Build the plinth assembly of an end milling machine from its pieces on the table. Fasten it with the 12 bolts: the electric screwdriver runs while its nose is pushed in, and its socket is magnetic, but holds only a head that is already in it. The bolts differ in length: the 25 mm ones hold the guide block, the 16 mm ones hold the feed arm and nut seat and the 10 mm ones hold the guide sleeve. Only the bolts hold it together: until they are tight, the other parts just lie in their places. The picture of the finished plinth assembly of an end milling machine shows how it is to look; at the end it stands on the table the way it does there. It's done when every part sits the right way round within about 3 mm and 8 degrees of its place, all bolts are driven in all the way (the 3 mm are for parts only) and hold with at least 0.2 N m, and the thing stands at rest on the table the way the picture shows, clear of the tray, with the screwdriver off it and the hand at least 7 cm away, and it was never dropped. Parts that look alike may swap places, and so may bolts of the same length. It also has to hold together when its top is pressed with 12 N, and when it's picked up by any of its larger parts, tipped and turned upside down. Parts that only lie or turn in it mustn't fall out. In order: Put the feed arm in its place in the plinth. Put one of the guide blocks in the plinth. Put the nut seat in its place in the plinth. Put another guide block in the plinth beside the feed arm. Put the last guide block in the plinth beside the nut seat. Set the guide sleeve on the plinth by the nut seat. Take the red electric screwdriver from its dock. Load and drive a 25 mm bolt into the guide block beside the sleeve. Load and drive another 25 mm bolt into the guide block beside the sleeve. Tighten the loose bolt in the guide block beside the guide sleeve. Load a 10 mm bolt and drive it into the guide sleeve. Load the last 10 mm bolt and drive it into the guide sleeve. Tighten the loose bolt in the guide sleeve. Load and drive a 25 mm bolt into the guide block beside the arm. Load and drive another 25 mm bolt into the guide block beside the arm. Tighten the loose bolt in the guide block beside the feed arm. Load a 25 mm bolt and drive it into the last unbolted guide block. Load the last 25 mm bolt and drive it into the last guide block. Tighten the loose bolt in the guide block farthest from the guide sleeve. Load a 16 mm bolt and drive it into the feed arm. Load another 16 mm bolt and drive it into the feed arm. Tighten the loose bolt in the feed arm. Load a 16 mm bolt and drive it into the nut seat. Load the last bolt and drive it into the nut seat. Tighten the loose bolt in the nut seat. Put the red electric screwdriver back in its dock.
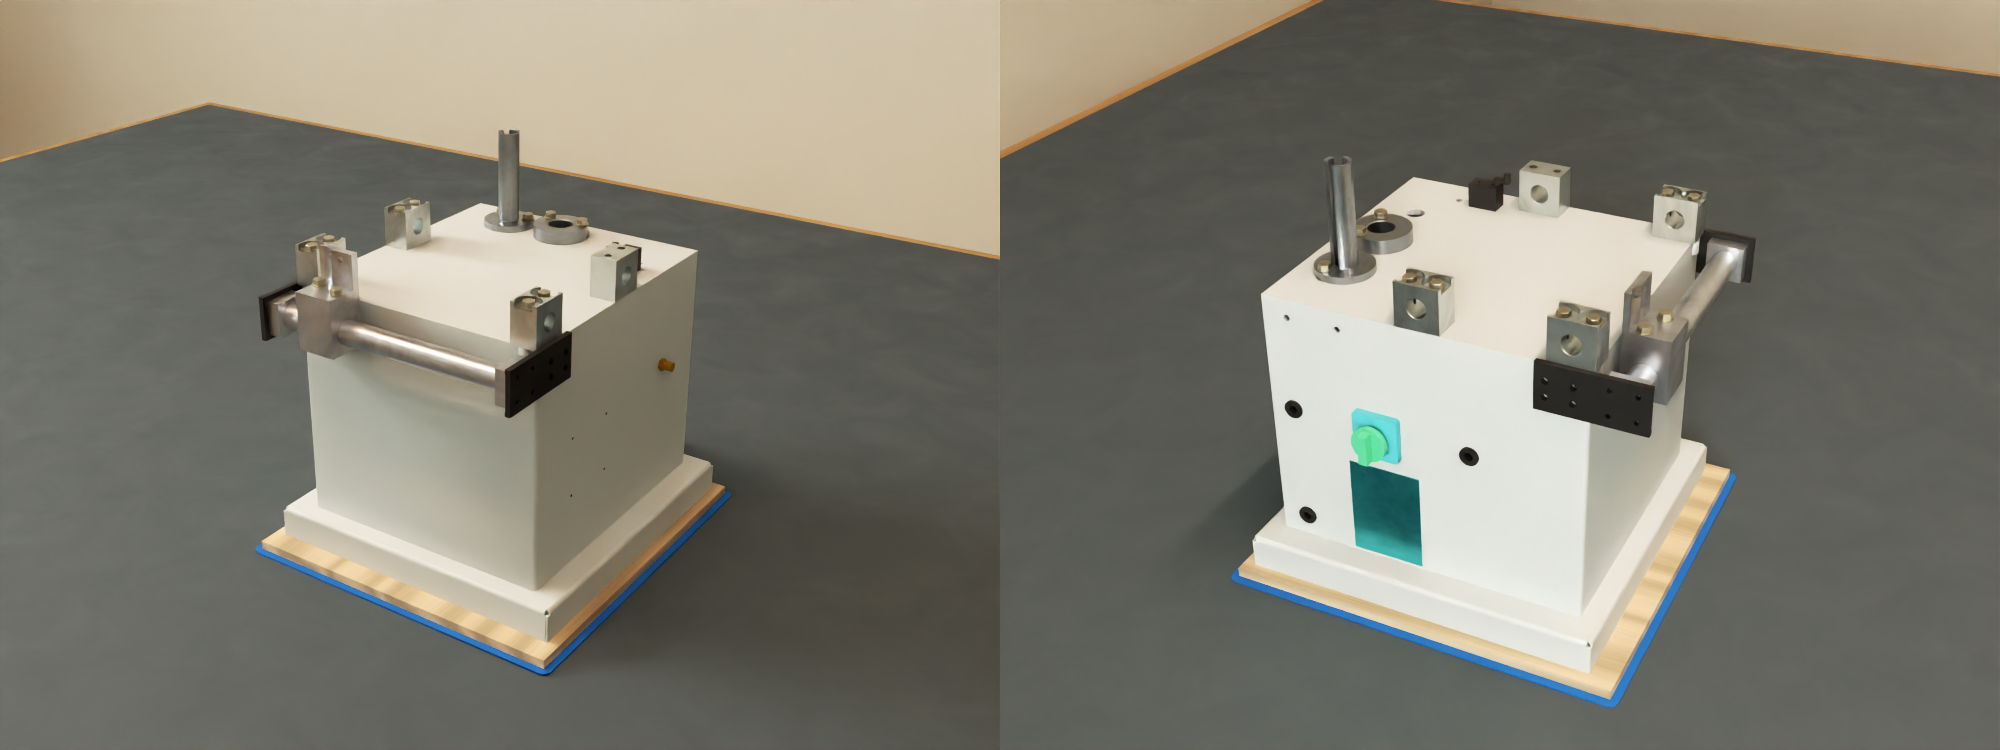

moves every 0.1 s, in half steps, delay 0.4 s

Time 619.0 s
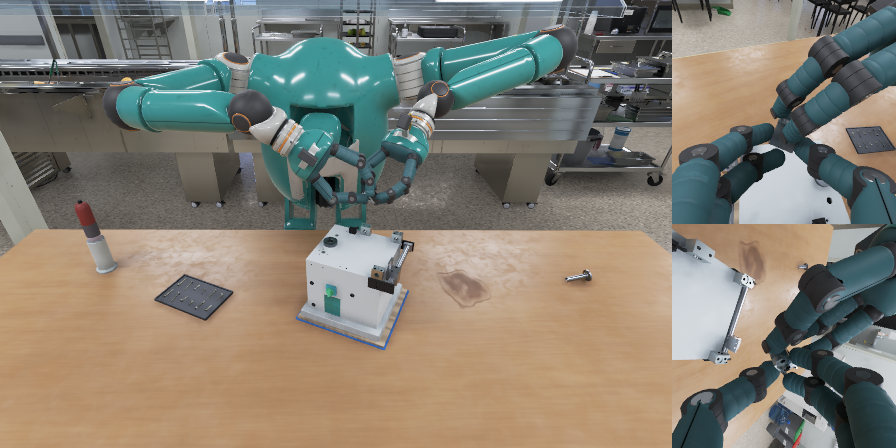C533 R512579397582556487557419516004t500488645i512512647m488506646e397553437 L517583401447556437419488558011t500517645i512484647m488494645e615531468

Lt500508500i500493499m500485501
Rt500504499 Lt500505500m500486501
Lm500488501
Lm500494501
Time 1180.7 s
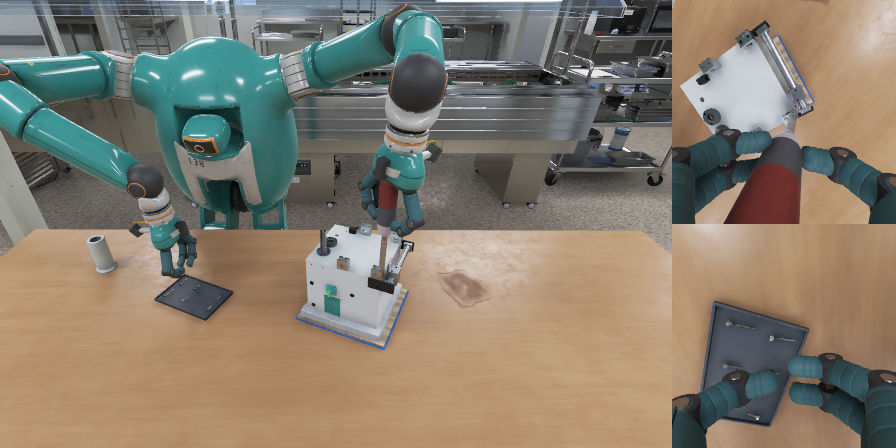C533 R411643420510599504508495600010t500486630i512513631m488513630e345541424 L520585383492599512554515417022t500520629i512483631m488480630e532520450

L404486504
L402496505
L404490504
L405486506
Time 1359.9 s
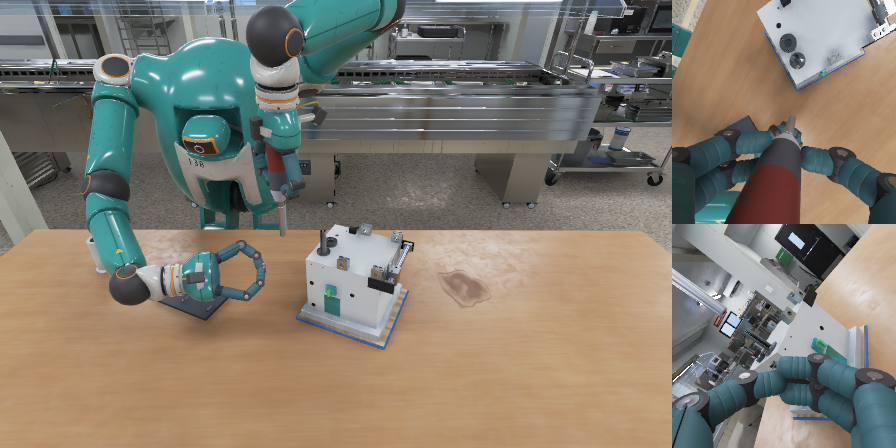C533 R467616388597502522513576436000t500494628i512503630m488504630e370600437 L474575389494599513554514417021t500519629i512483630m488479630e519509446

hold
hold
L500500500
hold
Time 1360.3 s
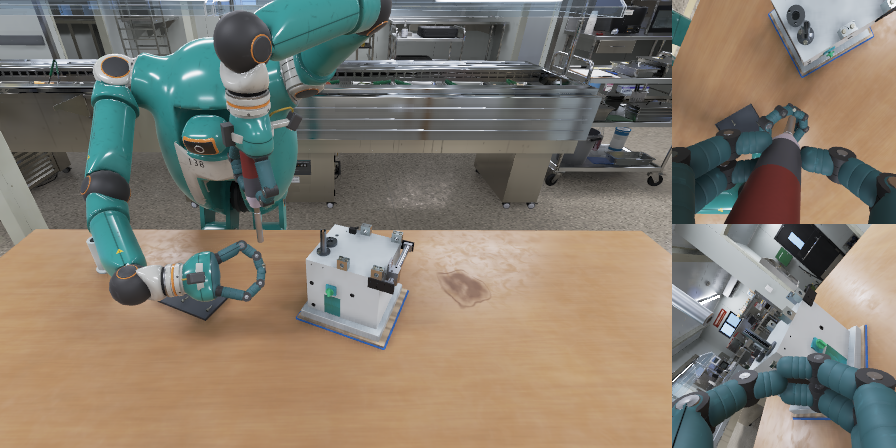C533 R467616388597503522513576436000t500494628i512503630m488504630e370600437 L467576387494599513554514417021t500519629i512483630m488479630e512510441

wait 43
L500502500500502500500
R500500500503500501500 L500506500500506500500
R500500500506500501500 L500514500500512500500
R498500501507500503500 L499522498500518500500
R499500503507500503500 L497528499500520500500
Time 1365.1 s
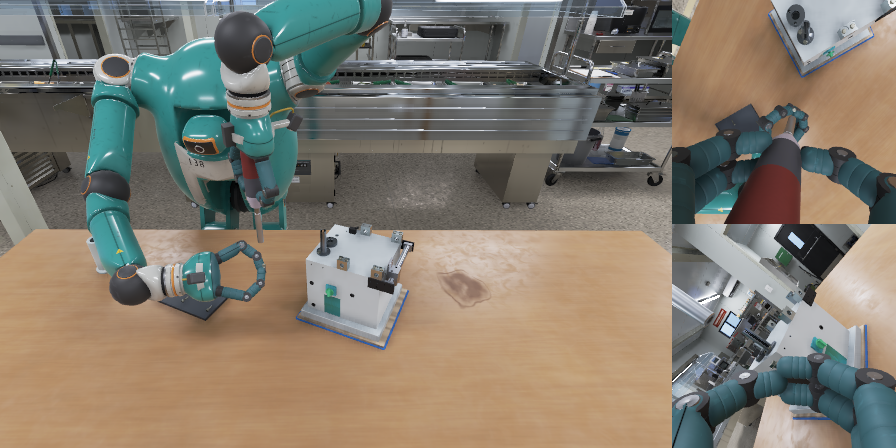C533 R467616388597503522512576436000t500494628i512503630m488504630e370600437 L467576387494599513554514417021t500519629i512483630m488479630e513510441

R498500501505500504500 L497528499500520500500e494508492
L500524500500518500500
L501516502500514500500
L500510500500508500500
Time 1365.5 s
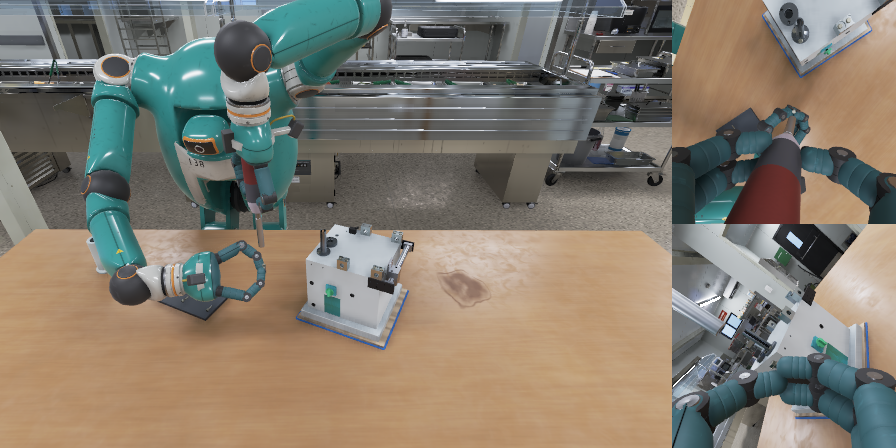C533 R467616388597503522511578439000t500494628i512503630m488504630e370600437 L467580387495599514545514412021t500519629i512483630m488479630e512512439

L500504500500504500500
R500500500502500499500
hold
hold
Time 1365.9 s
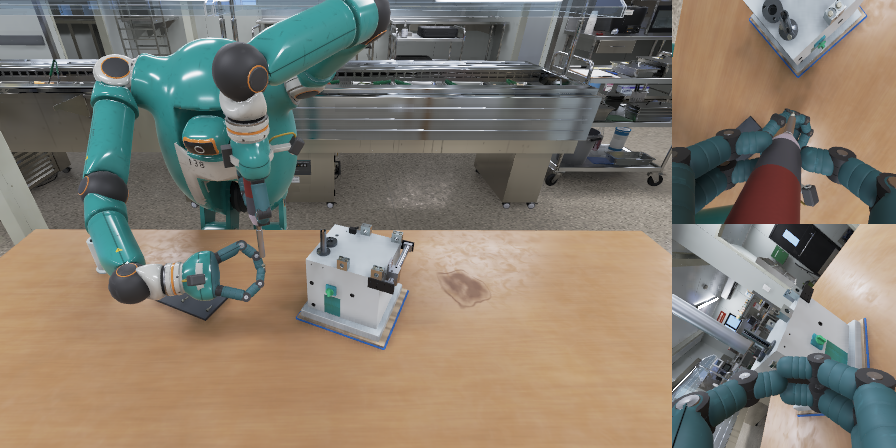C533 R466616388597504522510580440000t500494628i512503630m488504630e369601437 L467585387497599514535515407021t500519629i512483630m488479630e512513438

hold
hold
hold
hold
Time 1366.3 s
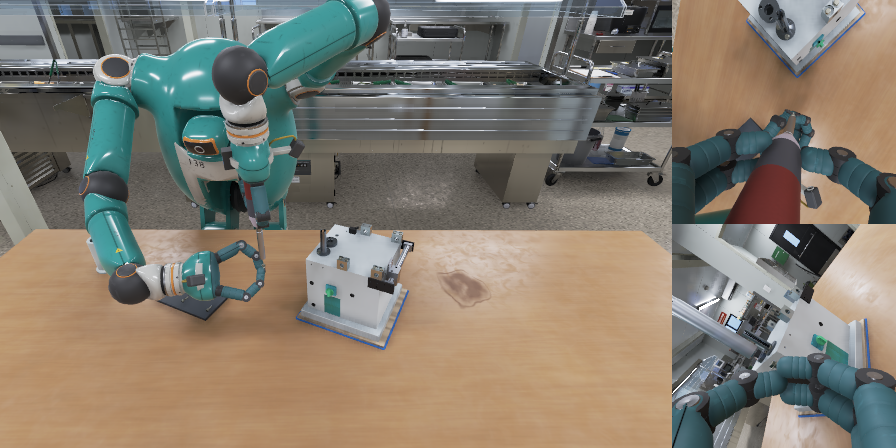C533 R466616388597503522511580441000t500494628i512503630m488504630e369601437 L467585387497599514533515407021t500519629i512483630m488479630e512514438

hold
hold
hold
Li500511494
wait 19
Lm500511493
hold
hold
hold
hold
hold
hold
hold
hold
hold
L500504500500496500500
L499510503500494500500
L501512502
L500510500
L500508500
L500506500
L500504500
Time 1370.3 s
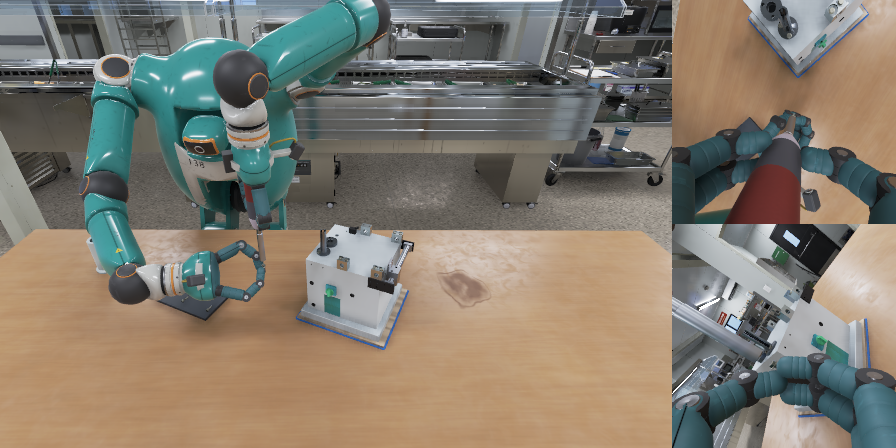C533 R466616388597503522511580441000t500494628i512503630m488504630e369601437 L467587387497599514536515408021t500519629i512483630m488479630e512514438

L500502500500498500500
L500502500500494500500
L500500500500492500500
L499500498500506500500
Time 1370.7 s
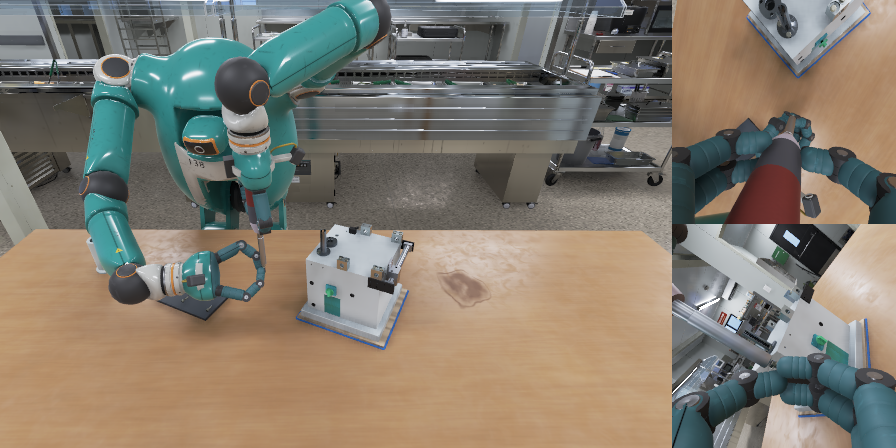C533 R466616388597503522511580441000t500494628i512503630m488504630e369601437 L467589387497599514536515408021t500519629i512483630m488479630e512515437

L501500497500518500500
L498500501500502500500
L498500504499482498500
L501500504499496498500
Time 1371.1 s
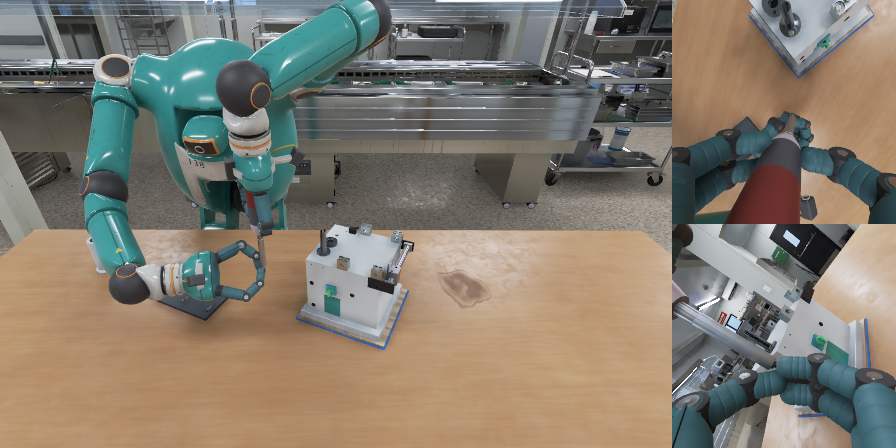C533 R467616388597503522511580441000t500494628i512503630m488504630e369601437 L467589387496599514537515408021t500519629i512483630m488479630e512515437

L504500502500518500500
L502502499501508502500
L501504497500488500500
L499502498500494500500
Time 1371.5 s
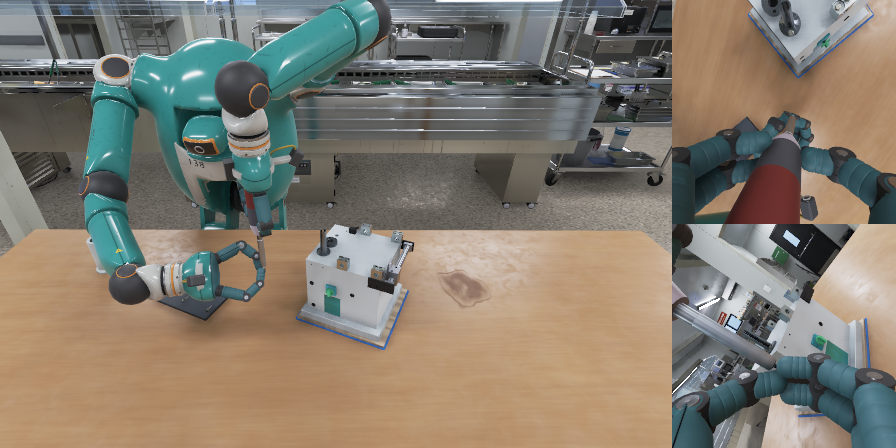C533 R466616388597504522511580441000t500494628i512503630m488504630e369601437 L467590387497599514538514408021t500519629i512483630m488479630e512515437

Rm500499499 L498500501500508500500
L498502501500504500500
L498502501500494500500
hold
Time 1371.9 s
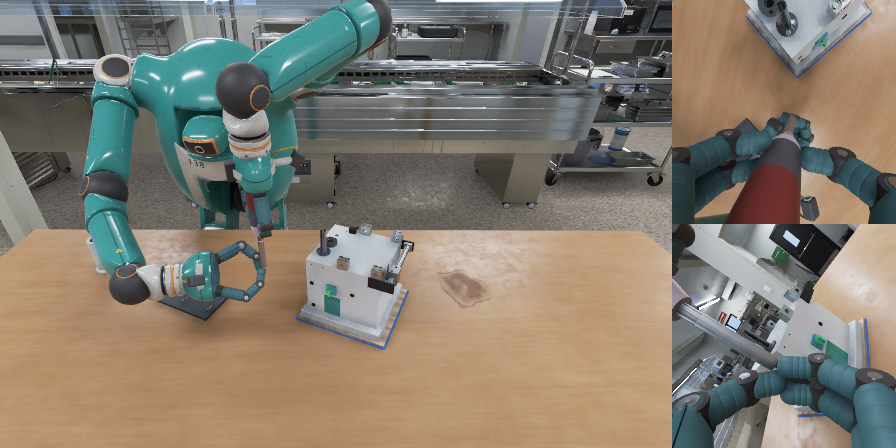C533 R466616388597503522511580441000t500494628i512503630m488504630e369601437 L467590387497599514537514408021t500519629i512483630m488479630e512516437

Rm500499500 L500500500500500500500
L500498500
L500496500
L500492500
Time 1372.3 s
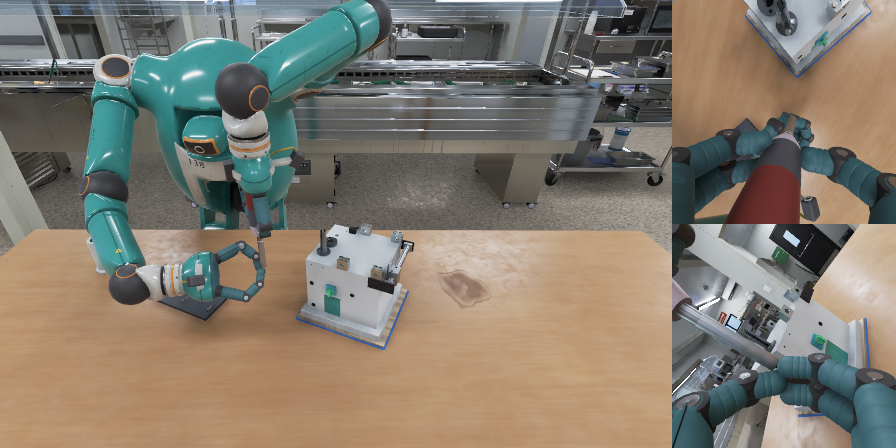C533 R466617388597503522511580441000t500494628i512504630m488504630e369601437 L467590387497599514537514408021t500520629i512483630m488479630e512516437

L500490500
L500488500
L500488500
L500490500e495490503
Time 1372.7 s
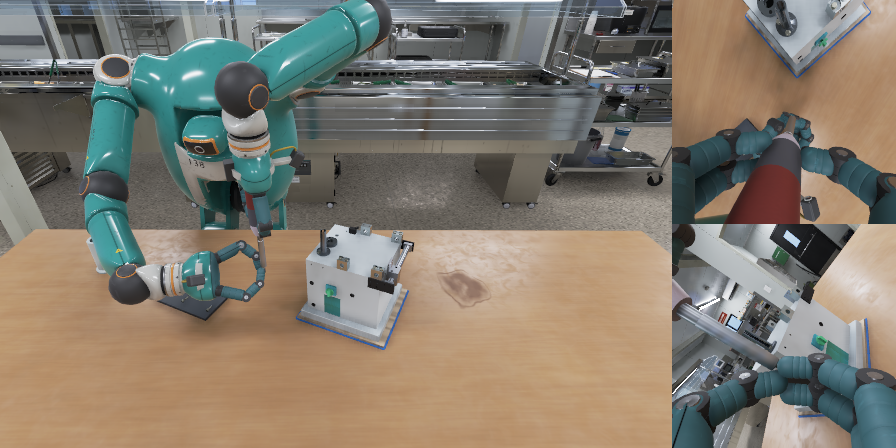C533 R467616388597503522511580441000t500494628i512503630m488504630e369601437 L467590387497599514536514408021t500520629i512483630m488479630e512516437

hold
hold
hold
hold
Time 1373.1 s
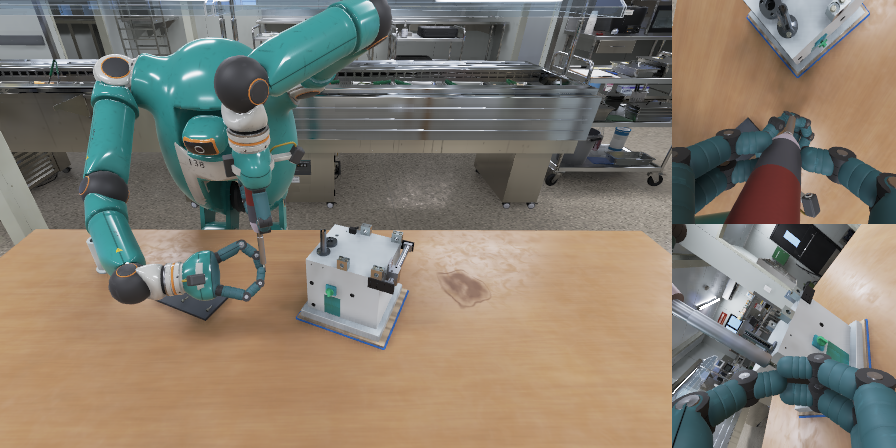C533 R467616388597503522511580441000t500494629i512503630m488504630e369601437 L467588387497599514536514408021t500519629i512483630m488479630e512515437

R500498500
hold
hold
hold
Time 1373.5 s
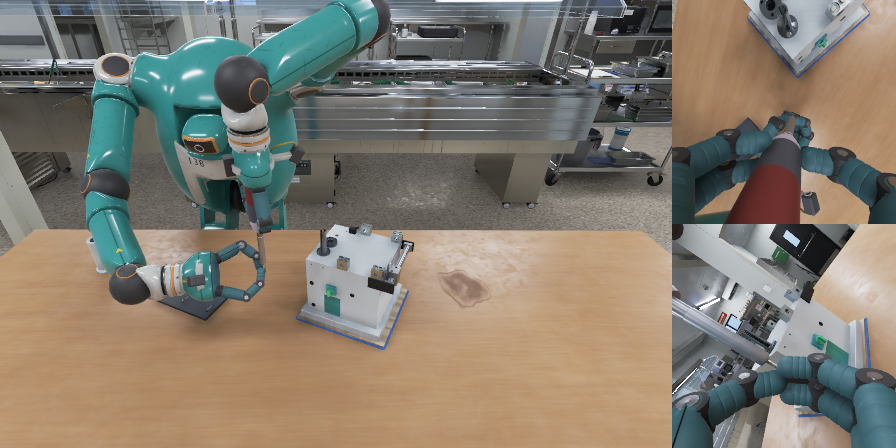C533 R467616388597503522511580441000t500494629i512503630m488504630e370600437 L467588387497599514536514408021t500519629i512483630m488479630e512514438

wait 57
Rt500499500i500501500m500501500 L500494500
Rt500498500i500503500m500503500 L500490500
Rt500489501i500511500m500511500 L500484500
Rt500496501i500505501m500505501 L502480499
Rt500491501i500511501m500511501 L518474498
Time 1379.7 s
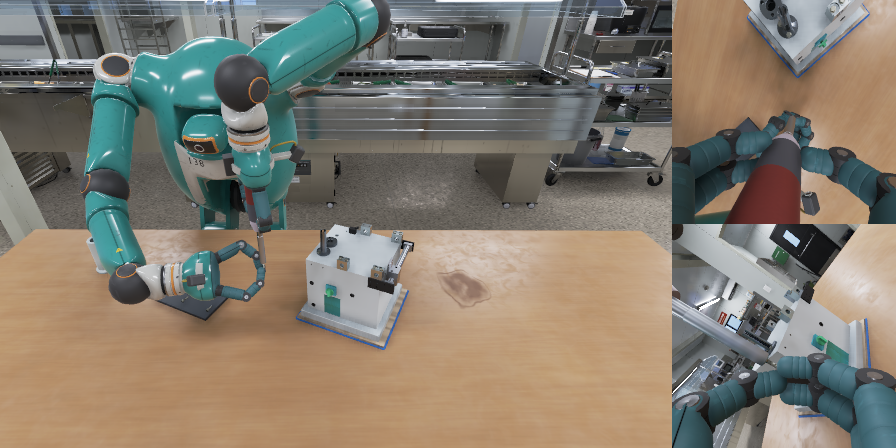C533 R467616388597503522511580441000t500494629i512503630m488504630e370600437 L467588387497599514536514408021t500519629i512483630m488479630e512514438

R500502500t500498500i500504501m500503501 L537470497500496500500
R494504499t500490500i500511500m500511500 L565466497500494500500
R487504499t500499500i500502500m500502500 L590466498500492500500
R476508500503502505500t500493501i500507500m500507500 L599472496500490500500
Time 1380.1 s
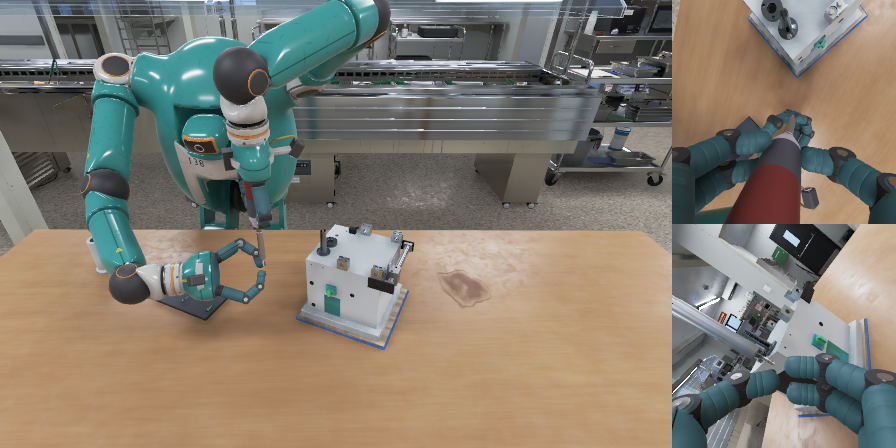C533 R466616388597503522511580441007t500487630i512510630m488511630e370600437 L467584387497599514536514408021t500519629i512483630m488479630e512513439

R467512501509502513500t500503500i500498500m500497500 L600480495500490500500
R456518506523502528500 L599488494502492499500
R450520515537506545500t500506500 L598494492502492499500e526508517
R448522523546512558500t500502499i500499499m500499499e408474485 L597500490500490500500
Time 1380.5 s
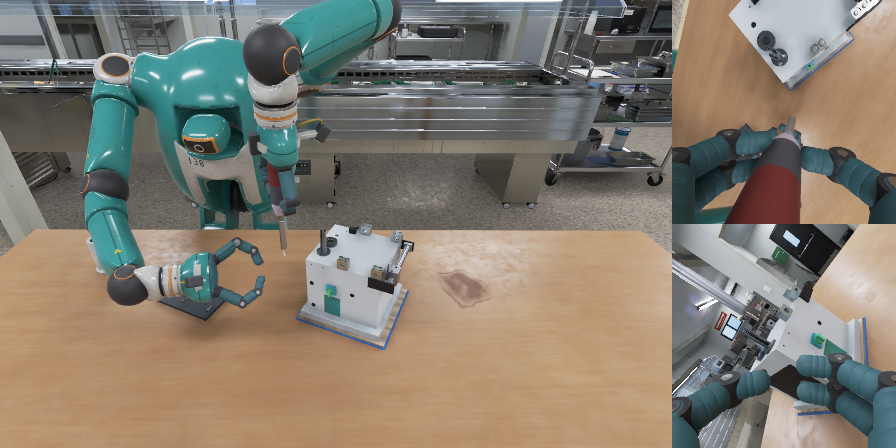C533 R465617388597504522510580441020t500481630i512518631m488518631e367601437 L483578386496599513541514410021t500519629i512483630m488479630e521512445

R449522525550516563500t500505497i500497498m500497498 L597502493499490498500e523510513
R450534529552524564500t500507496i500494497m500494497 L599520496502490499500
R452510522545528564500t500508496i500494497m500494497 L592504494497492499500
R451522528545534564500i500495498 L572520500499494498500
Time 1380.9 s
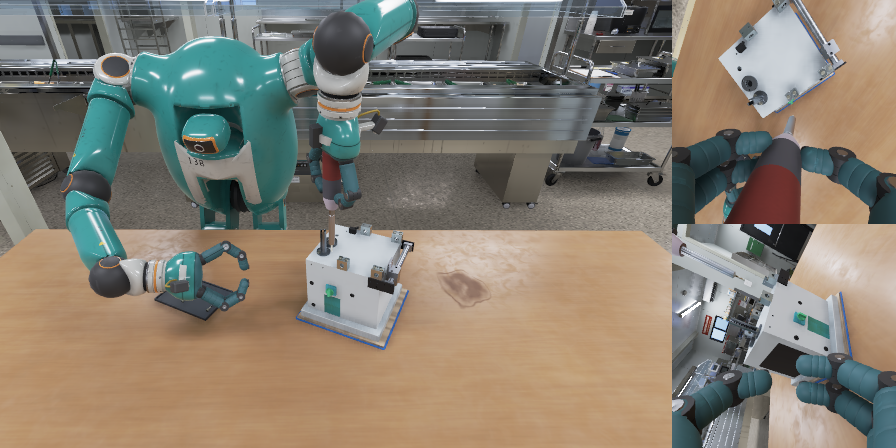C533 R455621390595524521486590458015t500484630i512517631m488516631e352597436 L504575384495599514547515413021t500519629i512483630m488479630e528515449

R451524528542540563500t500495503i500502502m500503502 L544528502500496500500
R450522526536546565500i500503503m500504503 L517530501500498500500
R453524527531550564500 L497528502
R453526527527554562500 L491522504
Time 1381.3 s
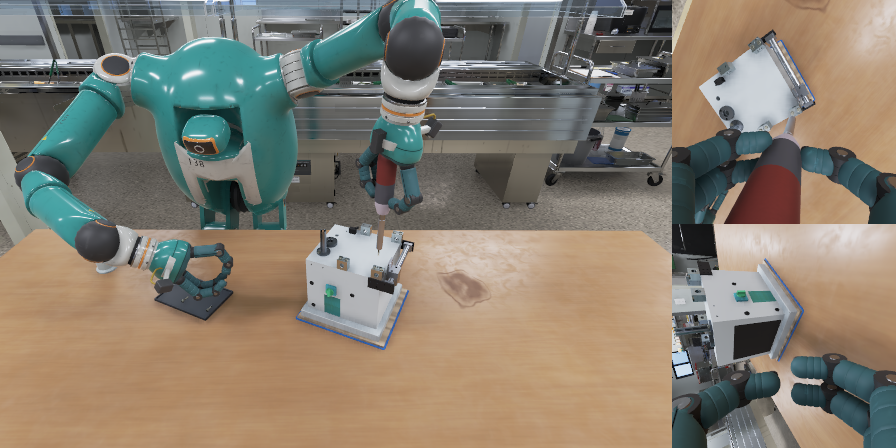C533 R444628396579559520441580497003t500491626i512511628m488511628e339584431 L524578383494599513553514416021t500519629i512483630m488479630e532519450

R453526527521558560500 L495514503
R453526527514560560500
R456526527510560558500 L500500500
R460528522505554550500e544464487
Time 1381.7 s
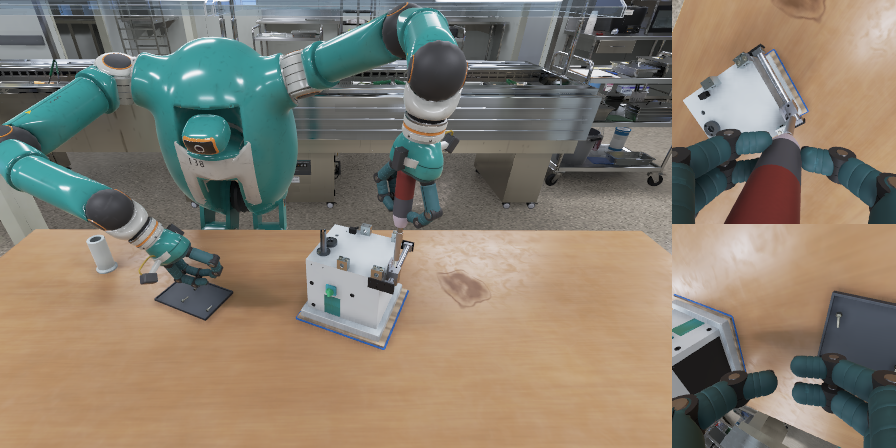C533 R433634401551585515418542539011t500485629i512513630m488514630e338567426 L527585384494599513553515417021t500519629i512483630m488479630e534521451

R465530516500544539500
R479526512500528524500
R491520504501512512500
R498512501 Li500511495
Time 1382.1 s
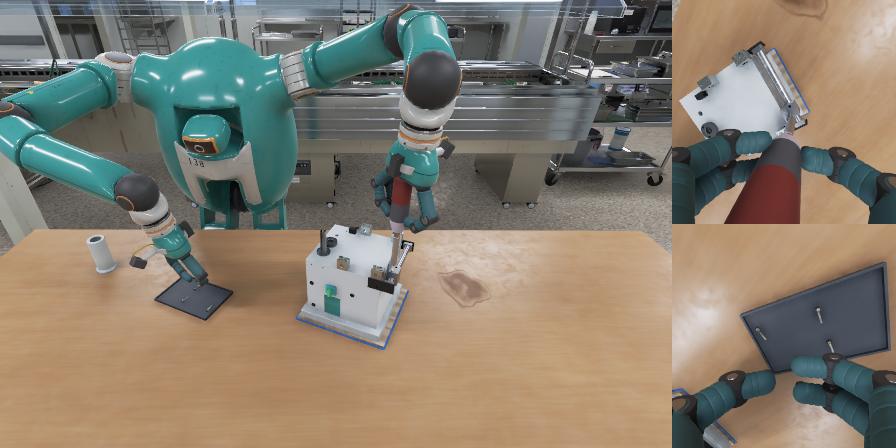C533 R422640407516598509434504575012t500485629i512514630m488514630e346557423 L527586384494599513554514417021t500519629i512483630m488479630e534521451

hold
hold
hold
hold
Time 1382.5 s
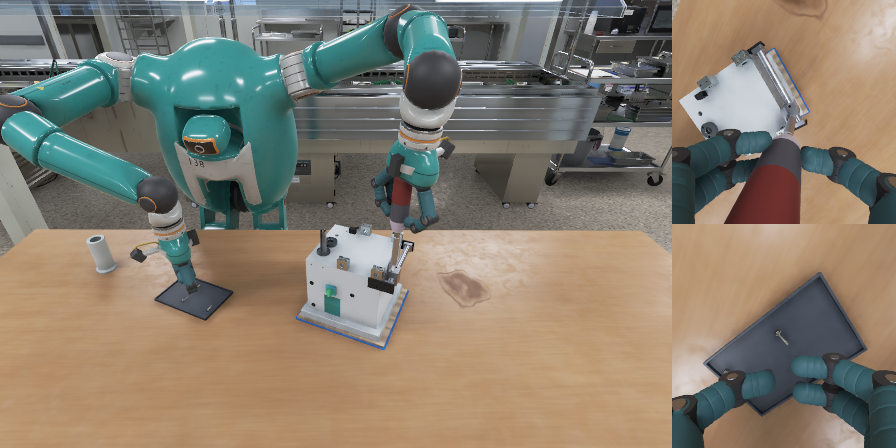C533 R417645408502600507448495585012t500485629i512514630m488514630e350557422 L527586384494599513554514417021t500519629i512483630m488479630e534521451

hold
hold
hold
hold
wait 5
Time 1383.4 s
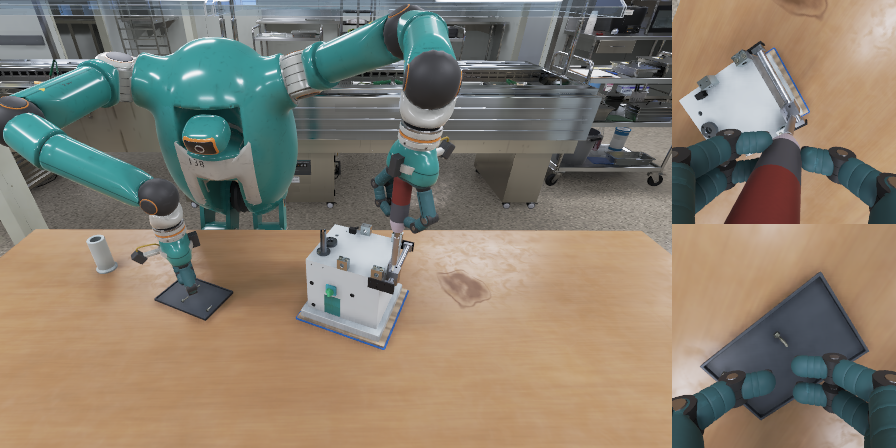C533 R418645408502600507448495585012t500485629i512514630m488514630e350557422 L527586384494599513554514417021t500519629i512483630m488479630e534521451

hold
hold
hold
hold
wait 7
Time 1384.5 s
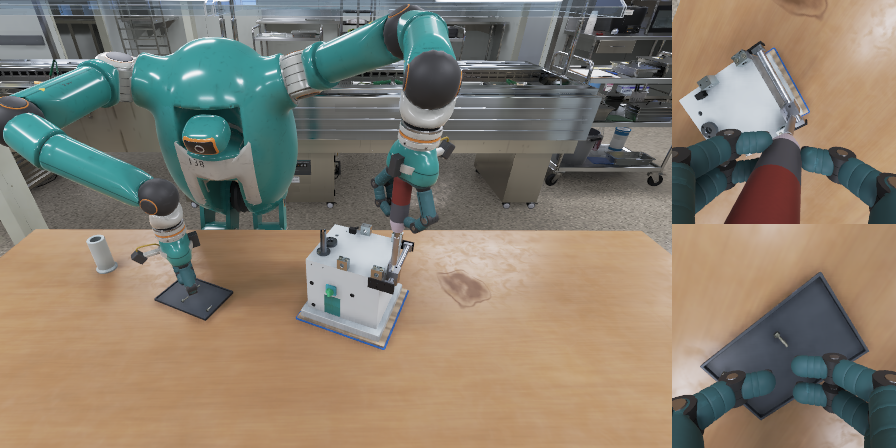C533 R418645408502600507448495585012t500485629i512514630m488514630e350557422 L527586384494599513554514417021t500519629i512483630m488479630e534521451

hold
hold
hold
hold
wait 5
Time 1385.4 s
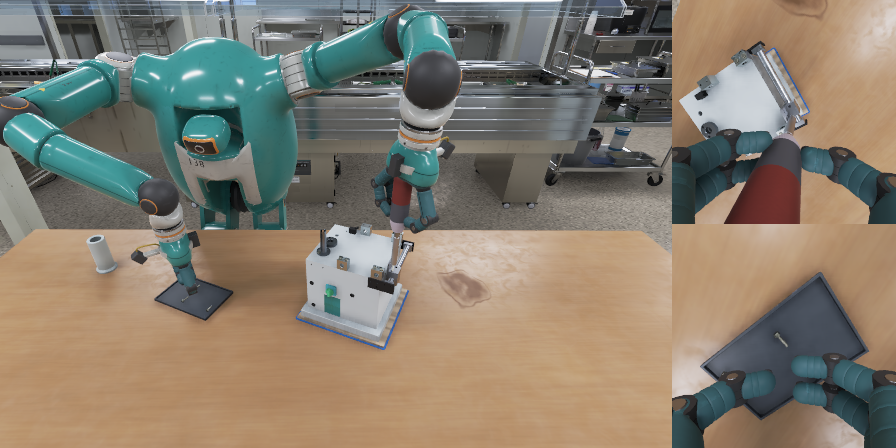C533 R418645408502600507448495585012t500485629i512514630m488514630e350557422 L527586384494599513554514417021t500519629i512483630m488479630e534521451

hold
hold
hold
hold
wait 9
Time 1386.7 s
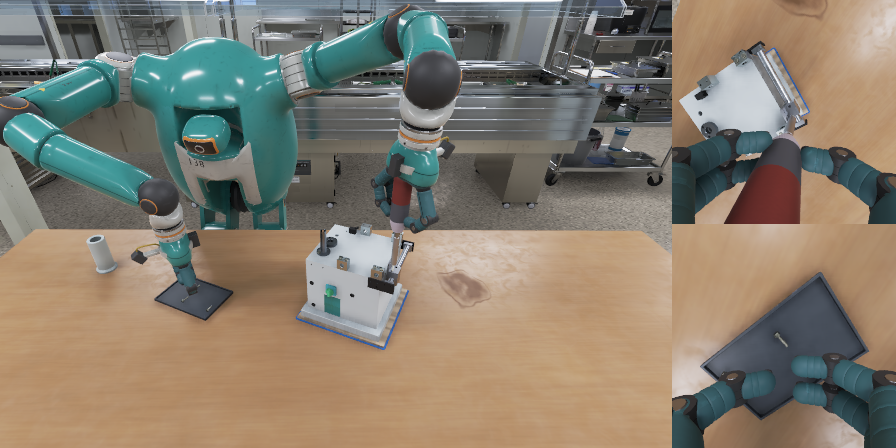C533 R418645408502600507448495585012t500485629i512514630m488514630e350557422 L527586384494599513554514417021t500519629i512483630m488479630e534521451

hold
hold
hold
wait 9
Li500511494
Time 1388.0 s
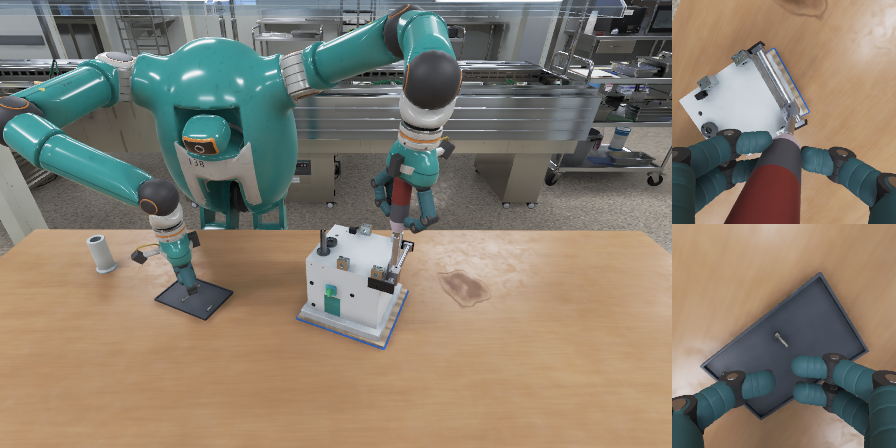C533 R418645408502600507448495585012t500485629i512514630m488514630e350557422 L527586384494599513554514417021t500519629i512483630m488479630e534521451

hold
hold
hold
hold
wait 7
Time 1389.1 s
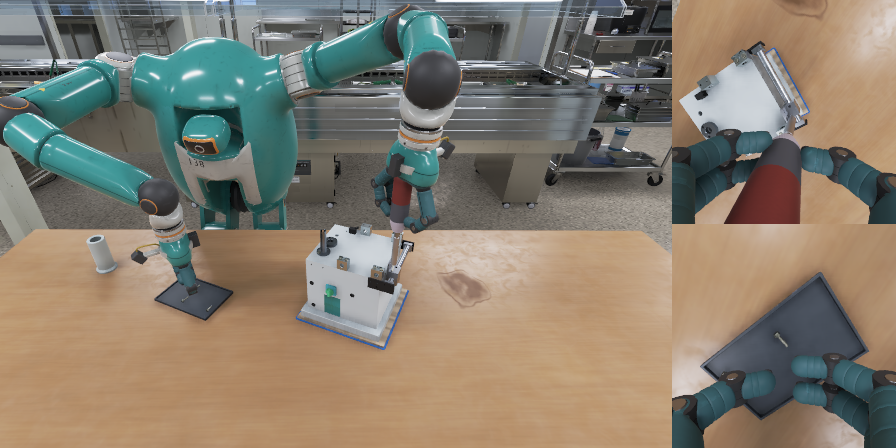C533 R418645408502600507448495585012t500485629i512514630m488514630e350557422 L527586384494599513554514417021t500519629i512483630m488479630e534521451

hold
hold
hold
hold
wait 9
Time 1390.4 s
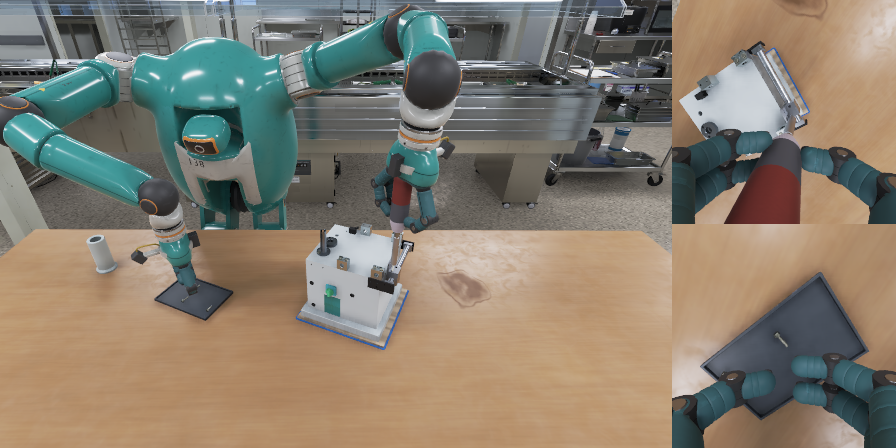C533 R418645408502600507448495585012t500485629i512514630m488514630e350557422 L527586384494599513554514417021t500519629i512483630m488479630e534521451

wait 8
L498500504
L497500507499500498500
L499500506
hold
L501502502
L501504502
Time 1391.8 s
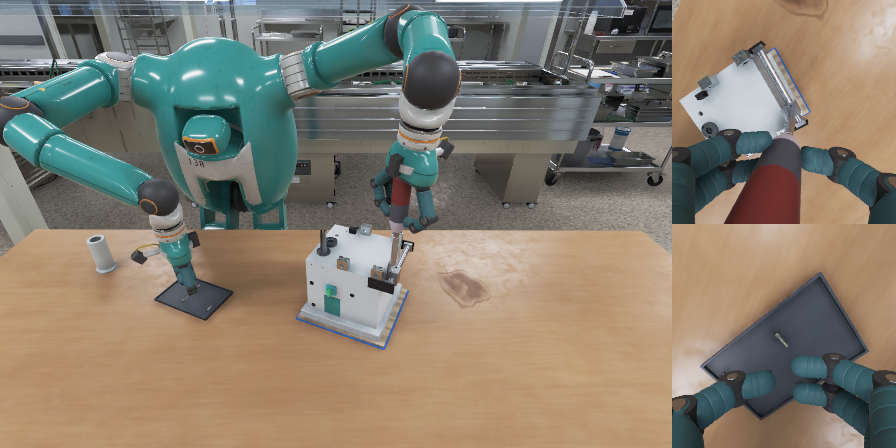C533 R418645408502600507448495585012t500485629i512514630m488514630e350557422 L526586385494599513553514417021t500519629i512483630m488479630e534521451

L501506502
L500506500
L500506500
L500506500
